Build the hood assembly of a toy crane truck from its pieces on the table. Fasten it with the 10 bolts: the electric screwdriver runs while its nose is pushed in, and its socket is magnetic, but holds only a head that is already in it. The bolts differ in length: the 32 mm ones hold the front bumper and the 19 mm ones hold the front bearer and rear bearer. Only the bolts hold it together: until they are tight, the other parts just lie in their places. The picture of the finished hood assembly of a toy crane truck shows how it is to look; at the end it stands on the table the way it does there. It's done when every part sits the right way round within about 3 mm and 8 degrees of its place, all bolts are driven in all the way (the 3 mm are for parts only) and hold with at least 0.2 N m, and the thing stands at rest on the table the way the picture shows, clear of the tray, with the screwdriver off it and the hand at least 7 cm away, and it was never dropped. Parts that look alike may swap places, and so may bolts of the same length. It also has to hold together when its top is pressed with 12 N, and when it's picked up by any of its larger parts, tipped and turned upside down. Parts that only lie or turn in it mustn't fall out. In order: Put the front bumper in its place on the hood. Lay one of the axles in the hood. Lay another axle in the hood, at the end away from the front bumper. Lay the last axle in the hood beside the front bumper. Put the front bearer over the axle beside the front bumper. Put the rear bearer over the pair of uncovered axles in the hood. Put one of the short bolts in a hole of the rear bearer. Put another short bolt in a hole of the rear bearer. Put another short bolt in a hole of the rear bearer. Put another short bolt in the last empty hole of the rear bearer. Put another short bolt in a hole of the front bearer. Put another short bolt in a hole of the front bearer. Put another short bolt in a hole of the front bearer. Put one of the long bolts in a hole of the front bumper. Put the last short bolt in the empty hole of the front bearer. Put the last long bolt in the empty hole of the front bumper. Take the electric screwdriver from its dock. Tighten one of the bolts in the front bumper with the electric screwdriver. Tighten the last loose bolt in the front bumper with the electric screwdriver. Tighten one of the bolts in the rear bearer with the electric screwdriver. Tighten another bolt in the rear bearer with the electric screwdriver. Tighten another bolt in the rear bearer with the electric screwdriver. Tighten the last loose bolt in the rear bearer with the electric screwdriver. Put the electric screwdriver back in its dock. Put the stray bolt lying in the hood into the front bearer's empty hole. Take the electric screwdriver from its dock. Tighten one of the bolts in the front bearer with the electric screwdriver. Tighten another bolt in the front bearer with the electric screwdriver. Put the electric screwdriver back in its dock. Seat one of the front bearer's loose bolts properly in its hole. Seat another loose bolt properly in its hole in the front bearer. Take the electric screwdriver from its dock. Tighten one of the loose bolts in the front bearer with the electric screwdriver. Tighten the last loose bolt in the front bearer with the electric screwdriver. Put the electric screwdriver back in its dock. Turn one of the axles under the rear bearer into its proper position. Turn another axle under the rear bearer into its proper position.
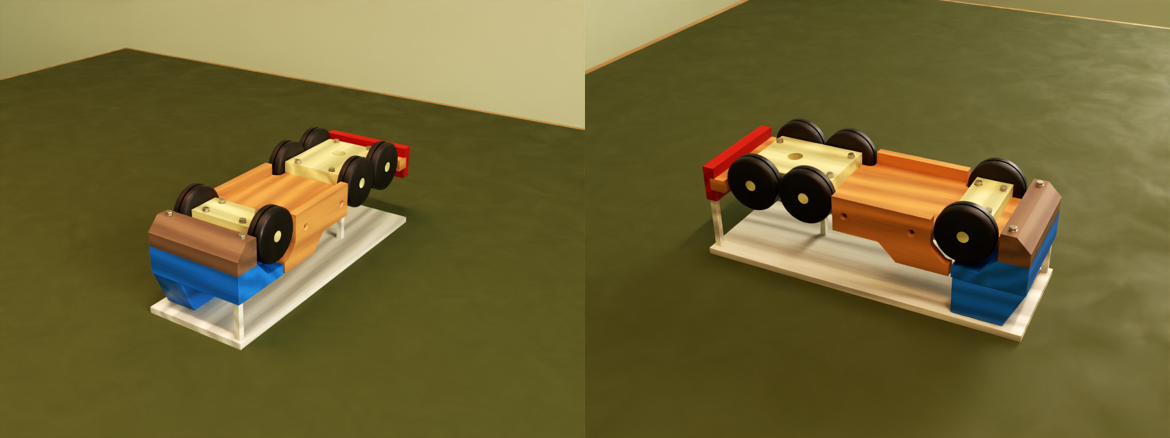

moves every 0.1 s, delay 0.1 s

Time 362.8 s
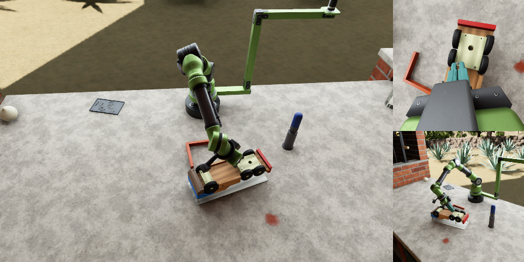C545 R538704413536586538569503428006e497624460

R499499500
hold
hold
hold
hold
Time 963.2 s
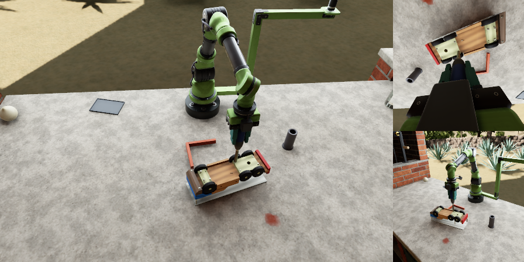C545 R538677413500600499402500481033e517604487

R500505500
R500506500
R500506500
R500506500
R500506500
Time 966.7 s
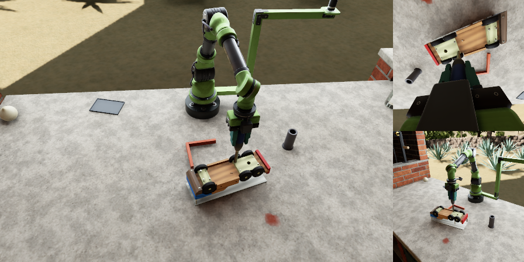C545 R539679413500600499402500481033e518605486

hold
hold
R500507500
hold
hold
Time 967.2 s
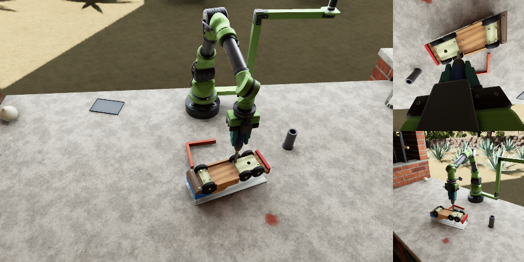C545 R539679413500600499402500481033e518605486

hold
R500507500
hold
hold
hold
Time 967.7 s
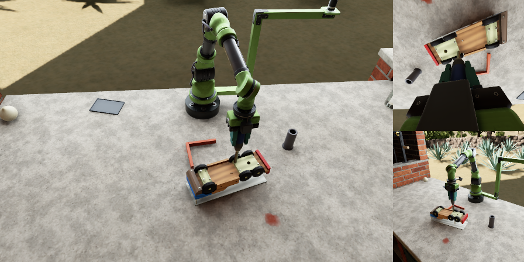C545 R539679413500600499402500481033e518605486

R500507500
hold
hold
hold
R500507500
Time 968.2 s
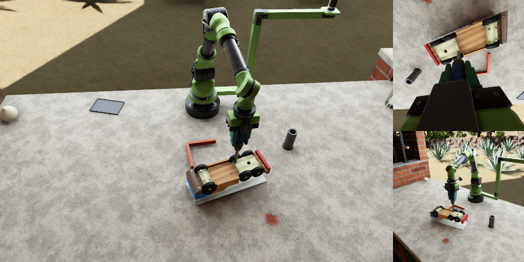C545 R539679413500600499402500480033e518605486

hold
hold
hold
hold
hold
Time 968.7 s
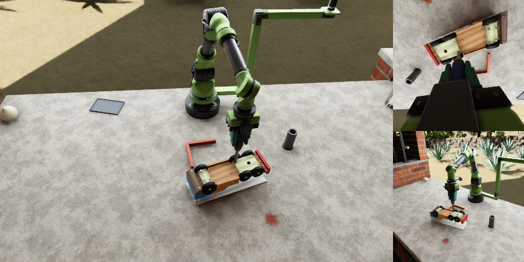C545 R539679413500600499402500481033e518605486

hold
hold
hold
hold
hold
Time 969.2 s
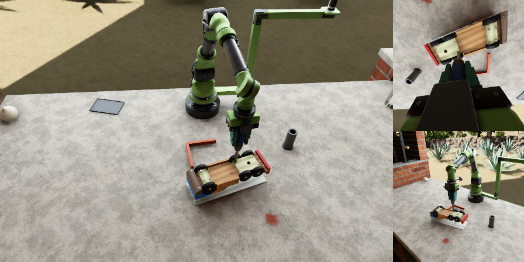C545 R539679413500600499402500481033e518605486

hold
R500504500
R500501500
R500499500499498500500
R500498500499496500500
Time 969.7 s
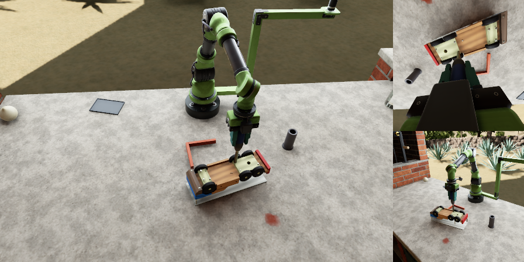C545 R539679413500600499402500481033e518605486

R500497500
R500497500
R500496500500502500500
R500495500500505500500
R500495500500502500500
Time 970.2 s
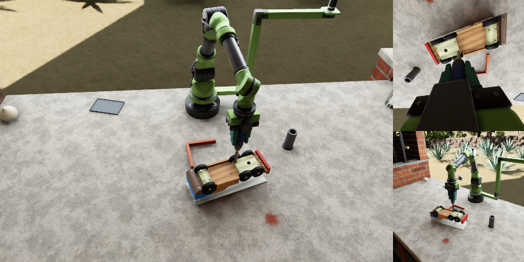C545 R539678413500600499402500479033e517604487

R500497500500497500500
R500498500500496500500
hold
hold
hold
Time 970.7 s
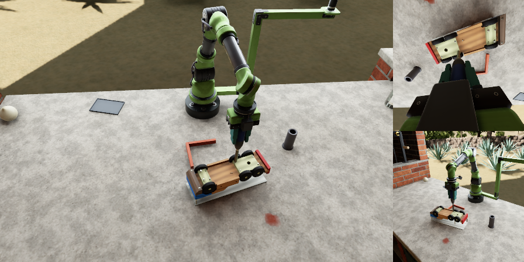C545 R539677413500600498403500477033e517604487

hold
hold
hold
hold
hold
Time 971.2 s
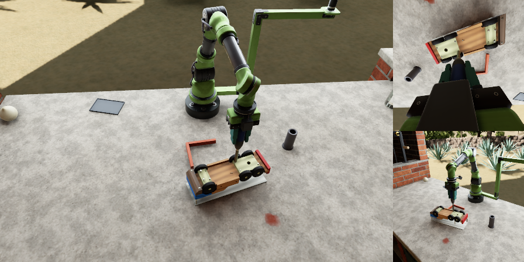C545 R539677413500600498403500477033e517604487

hold
hold
hold
hold
hold
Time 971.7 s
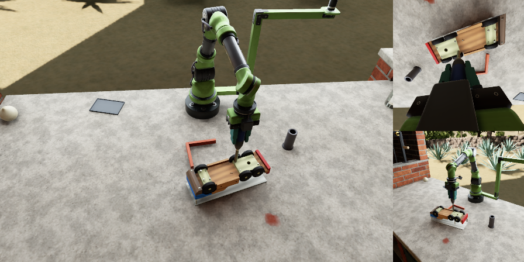C545 R539677413500600499403500477033e517604487

hold
hold
hold
hold
hold
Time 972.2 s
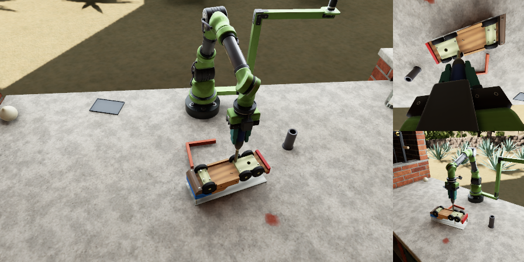C545 R539677413500600499403500477033e517604487

hold
hold
hold
hold
hold
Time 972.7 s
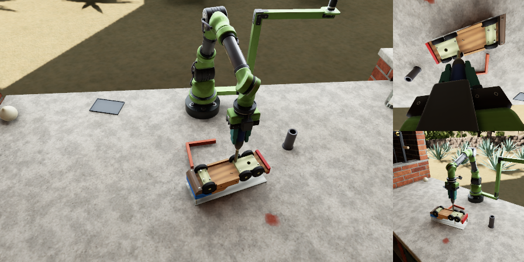C545 R539677413500600499403500477033e517604487

R500496500500501500500
R500492500500502500500
R507491499500502500500
R518492498500502500500
R529494497
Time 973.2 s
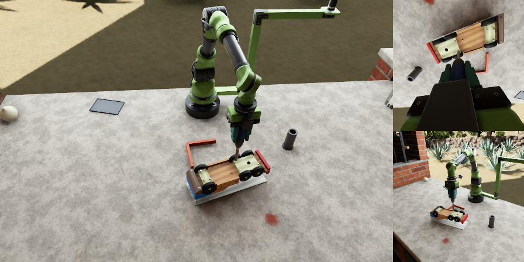C545 R539674413500600499402500479033e517604487

R535497497
R535499496
R532499496
R523502497
R512505499
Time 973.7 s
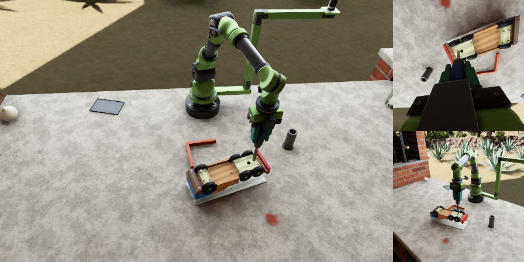C545 R558673411500600499402500480033e525608481

R504505499
hold
hold
hold
hold
